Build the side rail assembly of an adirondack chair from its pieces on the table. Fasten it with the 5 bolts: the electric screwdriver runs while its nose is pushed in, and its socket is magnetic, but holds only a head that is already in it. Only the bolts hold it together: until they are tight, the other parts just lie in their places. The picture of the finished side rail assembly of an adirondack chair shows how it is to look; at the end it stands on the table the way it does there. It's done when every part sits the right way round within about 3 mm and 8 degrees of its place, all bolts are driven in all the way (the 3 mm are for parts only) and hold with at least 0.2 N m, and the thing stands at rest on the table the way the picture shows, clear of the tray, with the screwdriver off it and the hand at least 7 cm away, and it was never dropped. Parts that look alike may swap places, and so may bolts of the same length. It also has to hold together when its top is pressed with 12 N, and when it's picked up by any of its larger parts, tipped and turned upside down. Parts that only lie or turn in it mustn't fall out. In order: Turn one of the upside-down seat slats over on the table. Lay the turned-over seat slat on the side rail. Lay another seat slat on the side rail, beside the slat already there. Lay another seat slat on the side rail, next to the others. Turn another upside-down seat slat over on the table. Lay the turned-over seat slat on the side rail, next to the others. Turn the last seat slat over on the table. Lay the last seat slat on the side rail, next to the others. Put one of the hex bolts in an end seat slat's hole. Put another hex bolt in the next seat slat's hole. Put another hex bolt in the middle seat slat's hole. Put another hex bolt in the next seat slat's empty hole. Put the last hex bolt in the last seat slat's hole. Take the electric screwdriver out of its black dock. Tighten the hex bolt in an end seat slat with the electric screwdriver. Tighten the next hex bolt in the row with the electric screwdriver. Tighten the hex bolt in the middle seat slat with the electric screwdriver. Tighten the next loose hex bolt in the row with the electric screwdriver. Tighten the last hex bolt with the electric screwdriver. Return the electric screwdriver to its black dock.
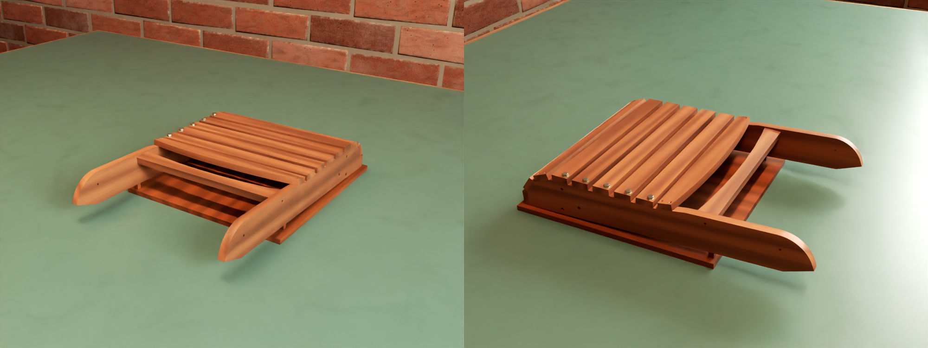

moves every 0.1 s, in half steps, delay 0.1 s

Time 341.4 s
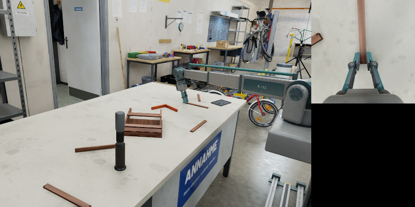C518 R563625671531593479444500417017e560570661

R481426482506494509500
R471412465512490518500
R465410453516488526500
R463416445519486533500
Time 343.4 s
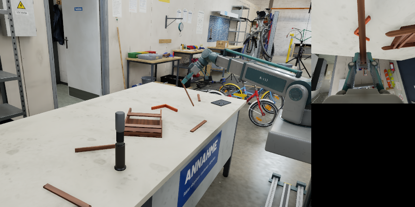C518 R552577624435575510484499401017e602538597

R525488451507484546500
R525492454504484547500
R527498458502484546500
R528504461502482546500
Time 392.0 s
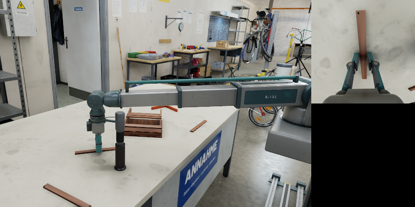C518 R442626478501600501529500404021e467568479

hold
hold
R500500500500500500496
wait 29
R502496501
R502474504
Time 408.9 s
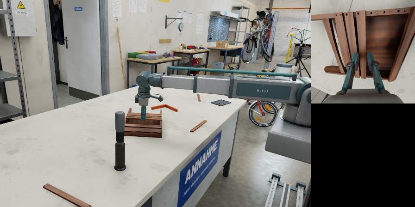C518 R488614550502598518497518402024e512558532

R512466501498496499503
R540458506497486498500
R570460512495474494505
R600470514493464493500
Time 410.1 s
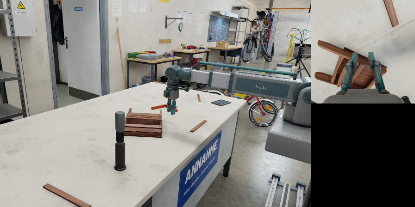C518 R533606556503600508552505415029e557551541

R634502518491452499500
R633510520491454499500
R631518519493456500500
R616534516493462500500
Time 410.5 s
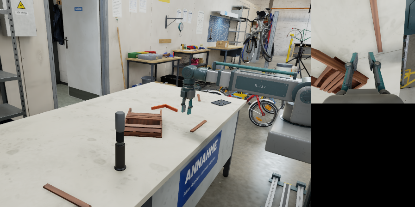C518 R555607559501600503573501431029e578552544

R596548514496470499500
R562558509
R534558504500492500500
R513540502
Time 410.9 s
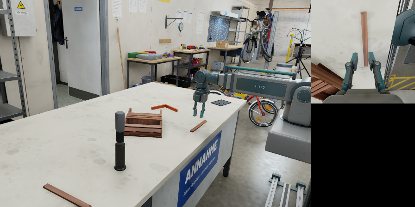C518 R570615561501600501583500444029e590558546

R504522501
hold
hold
hold
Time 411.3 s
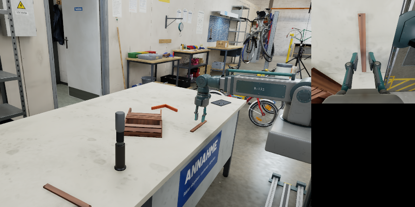C518 R570619561500600501583500444029e590561546

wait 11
R500504500
R500516500
R500526500
R500532500
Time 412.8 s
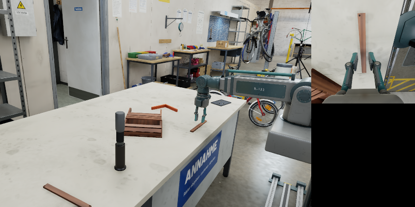C518 R571621561501600501583500444029e590562546

R500530500
R500526500498500499500
R500522500
R500516500
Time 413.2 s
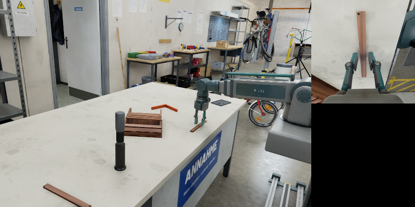C518 R571625561501600501583499444029e590566546

R500512500
hold
hold
hold
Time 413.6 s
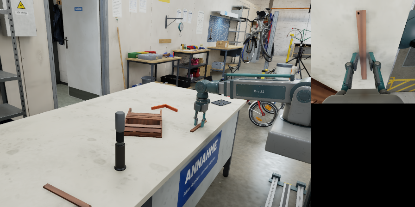C518 R571627561501600500583499444029e590567546

R500500500500500500497
hold
R500500500500500500494
hold
hold
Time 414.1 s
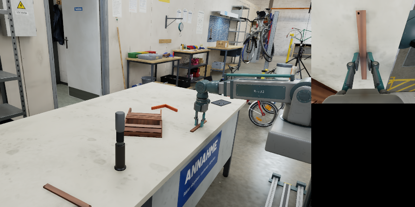C518 R571627561501600500583499444023e590567546

hold
R500500500500500500491
hold
hold
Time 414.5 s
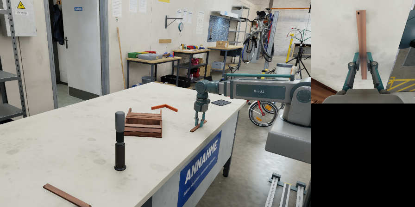C518 R571627561501600500583499444018e590567546

hold
R500500500500500500496
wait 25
R500492500
R500472500
R492446497500504500500
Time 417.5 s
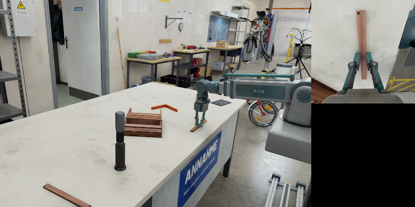C518 R570626561501600500583499444018e590567546

R473422493503510500500
R449408489504520498500
R421412484507528497500
R401424481508536499500
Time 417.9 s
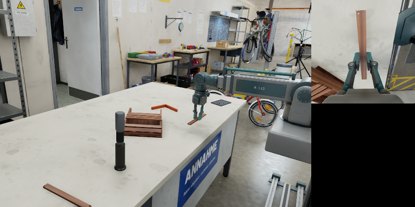C518 R564612560502600502578500437018e583555544

R385444475510540500500
R378462473512544501500
R373478472512546501500
R371490471512546504500
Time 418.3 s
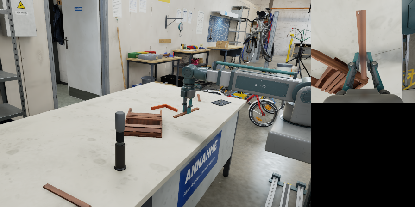C518 R544604556504600508560504420018e565549540

R370496472511546505500
R370498472511546508500
R371498471511546508500
R371498471511546508500
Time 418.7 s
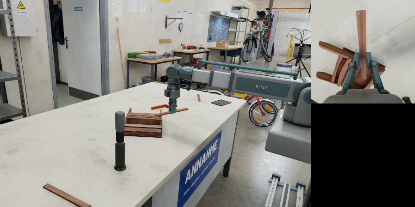C518 R526604552504599513540510409018e550549536

R371500471512544511500
R373502472512544511500
R376508471511542512500
R386516474509538511500
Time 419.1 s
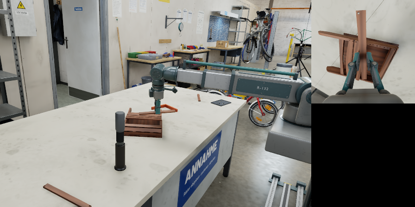C518 R505604548503598519515518403018e530549530

R406528478506528509500
R430538485504518508500
R458544490502510504500
R481540496
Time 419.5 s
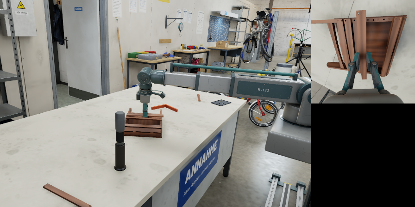C518 R489609544502597523498523403018e513554525

R494528498
hold
hold
hold
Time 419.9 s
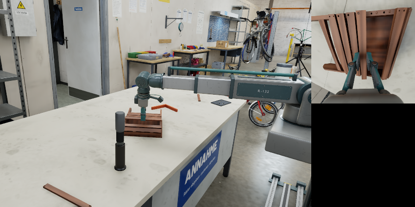C518 R488613544502597523497523403018e512557525

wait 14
R500502500
R500506500502500501500
R500508500
R500508500
R500506500
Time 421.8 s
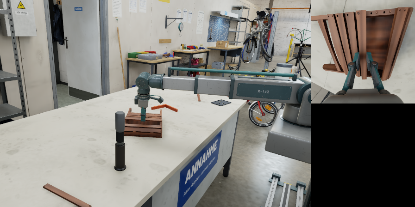C518 R488614544502597523497523403018e512558524

R500506500
hold
hold
hold
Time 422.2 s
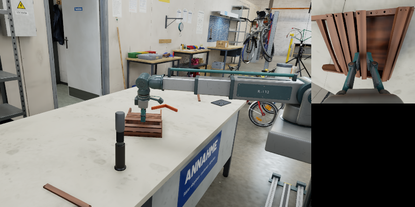C518 R488615544502597523497523403018e512559524

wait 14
R500500500500500500515
R500500500500500500506
hold
hold
hold
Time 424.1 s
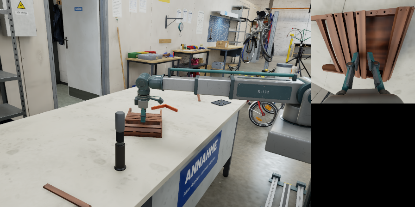C518 R488615544502597523497523403024e512559524

hold
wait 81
R500490500
R500464500
R500430500
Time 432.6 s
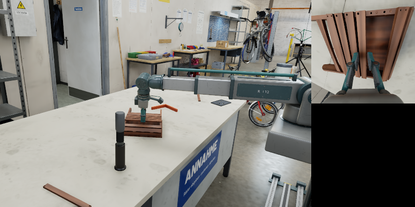C518 R488613544502597523497523403024e512558524

R500400500
R500388500
R500394500
R500416500
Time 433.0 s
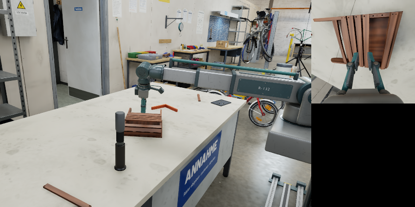C518 R488598544501597523497523403024e512547524

R500448500
hold
hold
hold
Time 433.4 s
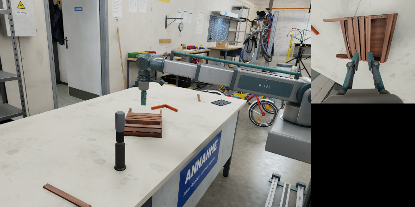C518 R488590544501597523497523403024e512537524

hold
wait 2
B500504500
B500511500
B500519500
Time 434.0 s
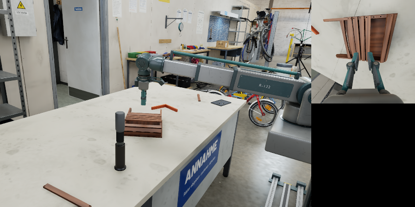C518 R487590542501597523497523403024e511537523

B500527500
B500535500
B500542500
B500548500
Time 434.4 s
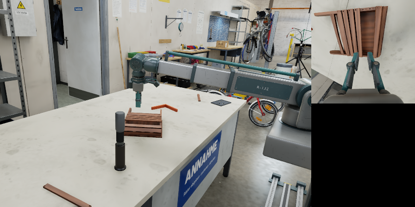C518 R480590532501597523497523403024e506537515

B500553500
B500558500
B500562500
B500566500
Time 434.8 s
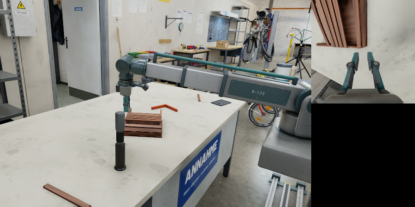C518 R467590512501597523497523403024e493537495

B500568500
B500569500
B500569500
B500569499
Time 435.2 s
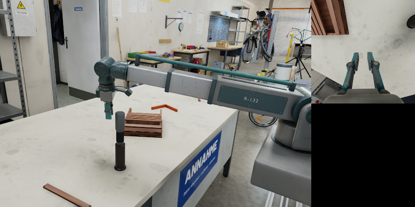C518 R448590483502597523497523403024e472537464

B500567499
B500564500
B500561500
B500557500
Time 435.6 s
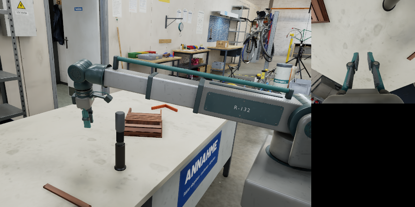C518 R432590460502597523497523403024e456537440

B500551500
B500545500
B500539500
B500532500
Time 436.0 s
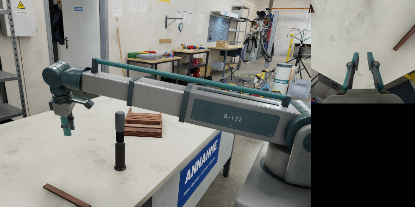C518 R421590442502597523497523403024e445537423

B500524500
B500516500
B500508500
hold
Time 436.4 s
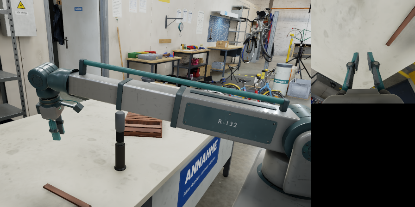C518 R416590436502597523497523403024e440537416

hold
hold
hold
hold
hold
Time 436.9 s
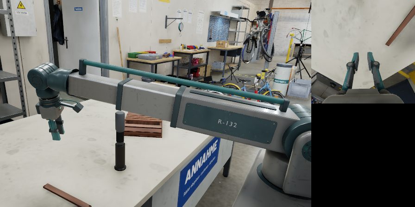C518 R416590436502597523497523403024e440537417

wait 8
R503500495500502500504
R517500475496508502500
R533500450489518505506
R551500421485528507500
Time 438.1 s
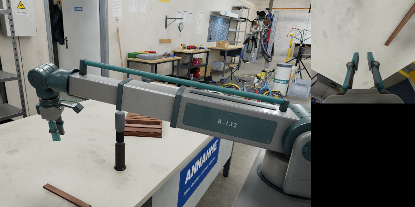C518 R419590433501598521493521403031e443537415

R565500401480534508500
R573506390478538507500
R575516389479540505500
R572542394480538503500
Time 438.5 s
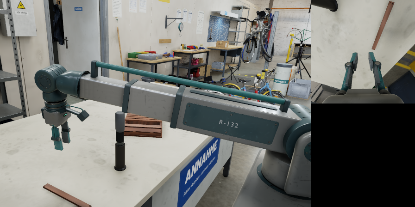C518 R430590416501599510472510404030e454537405

R567568405482536502500
R555594421484528501500
R543606442488522499500
R528608461491514499500
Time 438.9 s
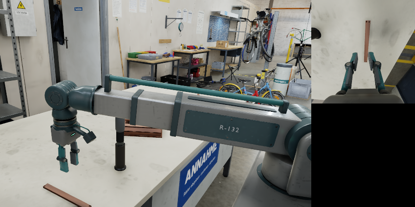C518 R439604402501600502455502410030e464549397

R516600477
R508582489
R503560495
R501536498
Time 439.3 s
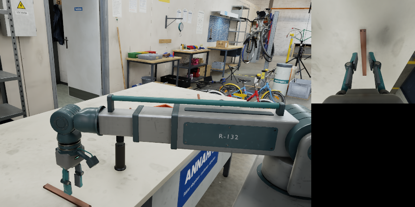C518 R441618399501600499452500412030e466561395

hold
hold
hold
hold
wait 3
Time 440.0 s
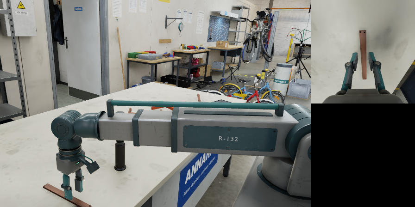C518 R441621399501600499453500412030e466563395

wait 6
R499500502
R485500507
R470500515
R458502522
R455504522
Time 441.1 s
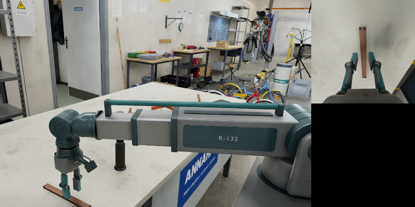C518 R438621401501600499453500412030e462563397

R464514516
R479524509
R489528505
R496524502
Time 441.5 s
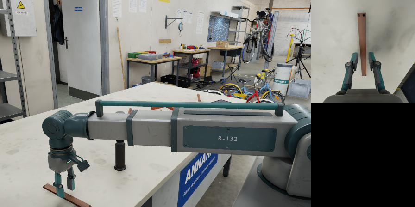C518 R433624403501600499453500412030e458565399

R499518502
R500514500
R500510500
hold
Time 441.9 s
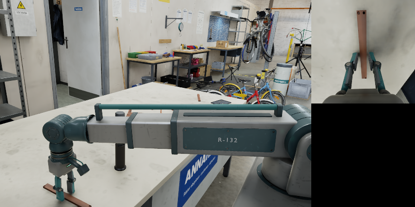C518 R433626403501600499453500412030e457568399

hold
R500500500500500500497
hold
R500500500500500500493
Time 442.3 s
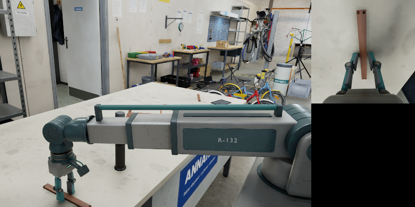C518 R433627403501600499453500412027e457568399

hold
R500500500500500500493
hold
hold
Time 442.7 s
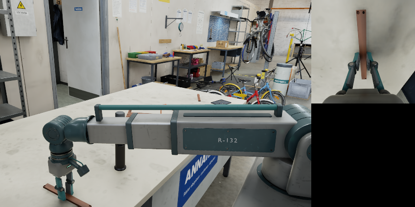C518 R433627403501600499453500412018e457568399

hold
R500500500500500500496
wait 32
R500498500
R500484500
R500468500
R500466500
